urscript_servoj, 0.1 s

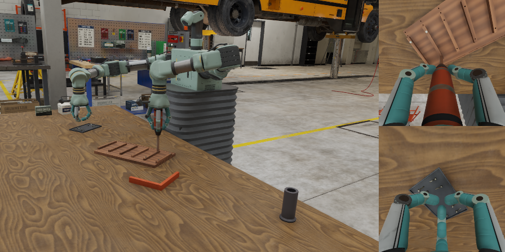R joints 81 26 -87 64 -130 103 -50, 619 -207 44, 0 0 -100, -57 -83 0, 13, tips 0 -15 132, 13 7 132, -13 7 132. L joints 116 60 -124 112 -109 89 -38, 442 343 127, 1 0 -100, 50 -86 1, 26, tips 0 21 145, 17 -11 145, -19 -10 145. Torso joints 292. Base. Camera 1074 1505 502, -54 -80 -27, -83 55 4
servoj([1.4162, 0.4607, -1.5117, 1.1158, -2.2604, 1.8059, -0.8791]) # right
rq_move(231) # right
set_thumb([0.000, -0.015, 0.132]) # right
set_index([0.013, 0.007, 0.132]) # right
set_middle([-0.013, 0.007, 0.132]) # right
servoj([2.0307, 1.0490, -2.1681, 1.9623, -1.8982, 1.5491, -0.6665]) # left
rq_move(209) # left
set_thumb([0.000, 0.021, 0.145]) # left
set_index([0.017, -0.011, 0.145]) # left
set_middle([-0.019, -0.010, 0.145]) # left
set_torso([0.292])
set_base([0.000, 0.000, 0.0000])

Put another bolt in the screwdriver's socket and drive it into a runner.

servoj([1.4163, 0.4596, -1.5120, 1.1133, -2.2600, 1.8060, -0.8805]) # right
rq_move(232) # right
set_thumb([0.000, -0.014, 0.132]) # right
set_index([0.012, 0.008, 0.132]) # right
set_middle([-0.013, 0.008, 0.132]) # right
servoj([2.0204, 1.0506, -2.1683, 1.9612, -1.8959, 1.5382, -0.6676]) # left
rq_move(235) # left
set_thumb([0.000, -0.005, 0.130]) # left
set_index([-0.018, 0.009, 0.116]) # left
set_middle([0.019, 0.009, 0.114]) # left
